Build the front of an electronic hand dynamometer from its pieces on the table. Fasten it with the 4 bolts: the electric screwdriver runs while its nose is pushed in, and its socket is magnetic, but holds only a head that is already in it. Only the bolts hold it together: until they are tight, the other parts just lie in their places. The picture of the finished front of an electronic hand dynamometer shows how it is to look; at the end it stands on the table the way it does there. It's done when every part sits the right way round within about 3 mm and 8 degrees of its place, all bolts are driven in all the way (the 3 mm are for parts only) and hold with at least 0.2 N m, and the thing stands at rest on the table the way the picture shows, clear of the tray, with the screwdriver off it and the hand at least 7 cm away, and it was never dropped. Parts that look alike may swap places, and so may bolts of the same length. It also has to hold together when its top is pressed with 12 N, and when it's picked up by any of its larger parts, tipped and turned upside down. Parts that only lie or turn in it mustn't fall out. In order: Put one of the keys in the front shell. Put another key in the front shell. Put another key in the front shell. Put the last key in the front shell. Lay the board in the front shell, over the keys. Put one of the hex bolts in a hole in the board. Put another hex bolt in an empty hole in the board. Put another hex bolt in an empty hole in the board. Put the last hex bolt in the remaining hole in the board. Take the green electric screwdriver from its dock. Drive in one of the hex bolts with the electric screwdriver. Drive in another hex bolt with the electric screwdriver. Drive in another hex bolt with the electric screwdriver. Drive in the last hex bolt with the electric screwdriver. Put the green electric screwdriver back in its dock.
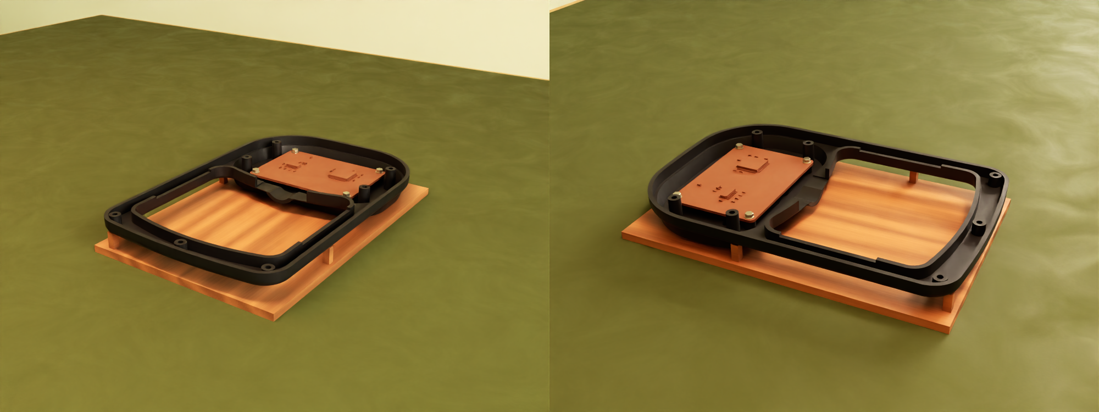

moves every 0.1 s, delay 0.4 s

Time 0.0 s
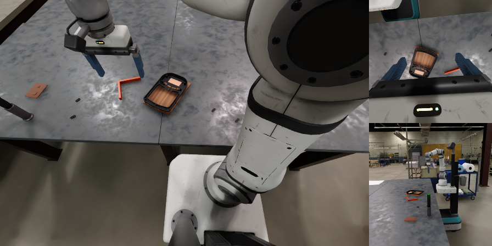C562 R455581335500600499400500505110e527511276

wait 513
R500500500500500500460
R504501500500500500460
R509502500500500500460
R520504501500500500460
R531507502500499500460
R542510503500497500460
R549511504500496500461
R553512504500494500500
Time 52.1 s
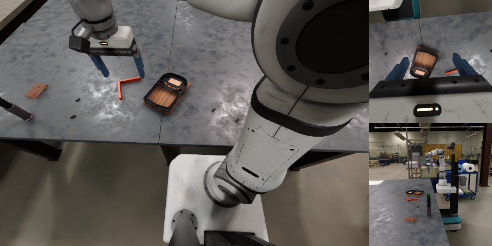C562 R459582335500600499400500505089e529511275

R555512504500492500500
R555512504500491499500
R555512504501490499500
R555512504501490499500
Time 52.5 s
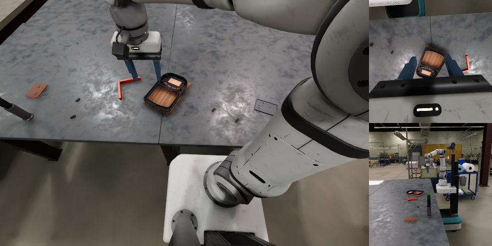C562 R478586336499600499400499499053e539510267

R556513504500490499500
R555513504500489499500
R555513504500489499500
R556512504501489499500
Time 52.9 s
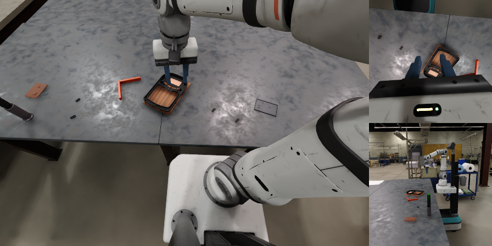C562 R501592338499600500401499485041e544510258

R557512504501490499500
R555515504500490499500
R553519503500489498500
R549526504500489498500
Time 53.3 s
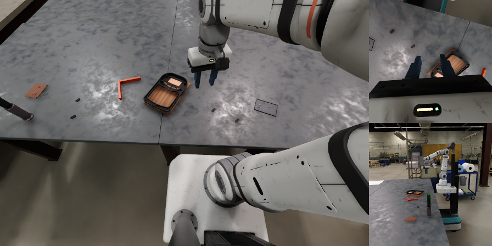C562 R524597339499600499405499470041e543511252

R546531504500489499500
R542537504500489499500
R537542503500490499500
R531547502500490499500
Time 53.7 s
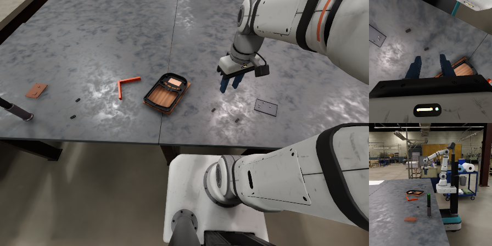C562 R546605340499600500410499456041e539511254

R525551503500490499500
R519553503501491499500
R514554502501493499500
R510552501500495499500
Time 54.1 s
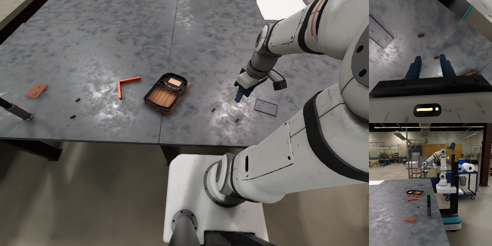C562 R561622341499600499418499443041e541510268

R507549502500497499500
R504541501
R501533500
R500523499500499500500
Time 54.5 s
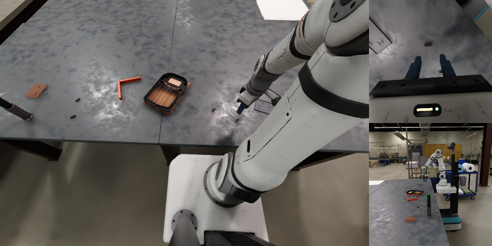C562 R568644341499600499424499435041e548513288

R500514500
R500506500
R500502500
hold
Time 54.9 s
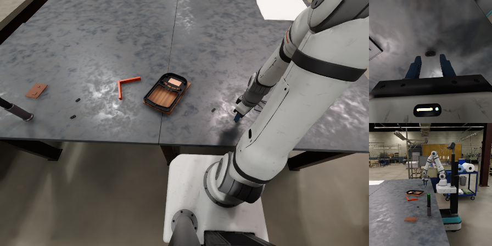C562 R569659341500600499425499434041e554518302

hold
hold
hold
hold
hold
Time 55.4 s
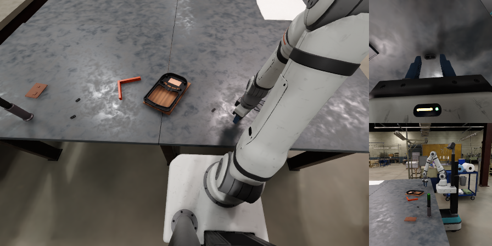C562 R569661341500600499425499433041e555518303

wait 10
R501501499
R502503497
R502505497
R501505498
R500504499
R500503500501500500500
R500502500
R501502500
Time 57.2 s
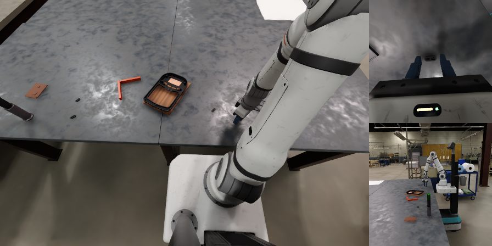C562 R569662341500600499425499433041e555519305

hold
R500500500
R500499500500500500496
hold
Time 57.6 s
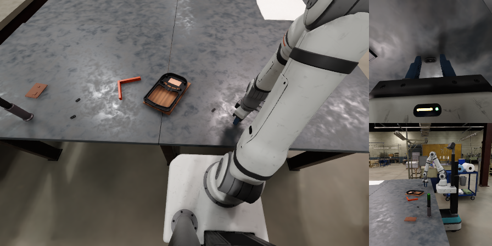C562 R569663340500600500425500434041e556520306

R500500500
R500500500500500500496
hold
R500500500500500500496
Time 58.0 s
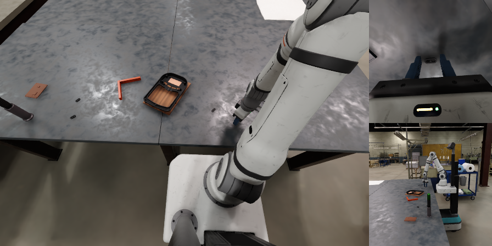C562 R569664341500600500425500433038e556520306

hold
R500500500500500500496
hold
R500500500500500500496
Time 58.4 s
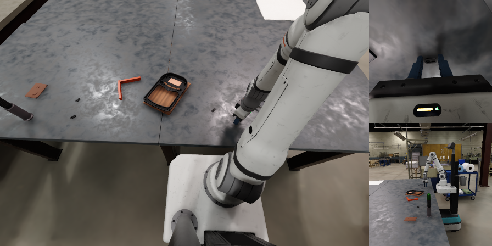C562 R569664341500600500425500434029e556520306

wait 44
R500496500
R499491500
R496483502500498500500
R491475506500496500500
R481472513500491500500
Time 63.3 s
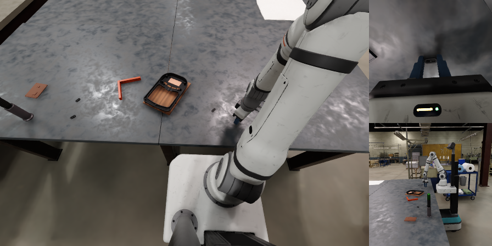C562 R569664341500600500425500434028e556519305

R469475520500484500500
R461481525499475500500
R457486528500468500500
R456491529500464501500
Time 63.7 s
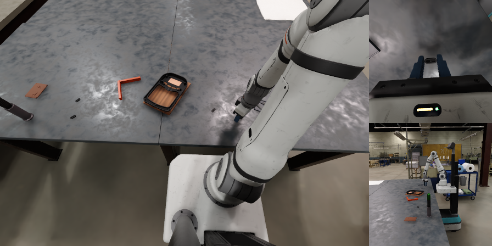C562 R567655342500600500428500430028e550516297

R455495529500463501500
R455498529500462501500
R455499529500462501500
R455499529500462501500
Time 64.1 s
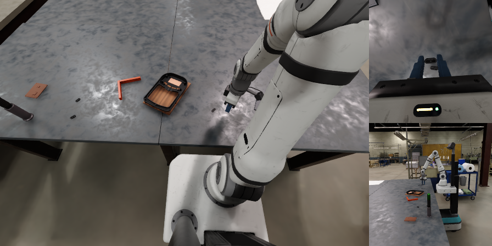C562 R551648353501600500460500409028e543515298

R455499530500462501500
R455500530500461501500
R455501530501461501500
R454501529501462501500
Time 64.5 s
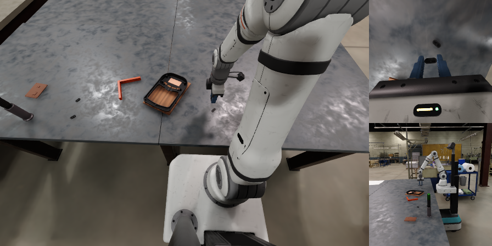C562 R532647365500600499513499401028e536518305

R454501528500463500500
R456504528500468500500
R457507528500473501500
R461511526501481501500
